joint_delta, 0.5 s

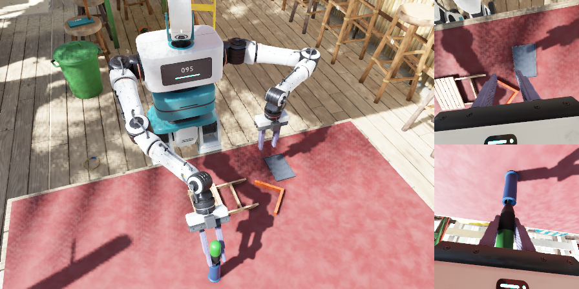R joints 79 1 -82 33 52 -52 41, 787 -88 165, 64 0 -76, -1 100 0, 35. L joints 83 68 -86 124 86 -89 56, 369 280 168, 1 0 -100, 0 100 0, 50. Torso joints 382. Base. Camera 1231 -249 1186, -66 23 -72, 32 95 1

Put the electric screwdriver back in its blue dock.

R486490501477495519495465 B500500500
